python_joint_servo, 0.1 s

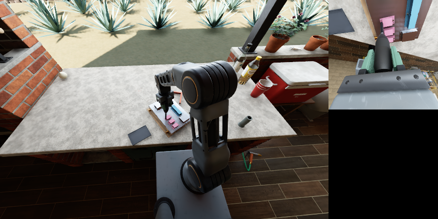R joints -18 22 108 -3 60 -12, 442 119 211, -16 -9 -98, 53 -85 0, 37. Torso joints 506. Base. Head -4 54. Camera 13 161 764, 59 -4 -81, -7 -100 0
arm.servo_j([-0.322, 0.392, 1.879, -0.048, 1.048, -0.208])
arm.gripper.move(0.037)
torso.move(0.506)
base.move(0.000, 0.000, 0.000)
head.move(-0.069, 0.943)

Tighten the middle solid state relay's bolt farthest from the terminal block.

arm.servo_j([-0.322, 0.396, 1.882, -0.048, 1.040, -0.208])
arm.gripper.move(0.000)
head.move(-0.071, 0.943)
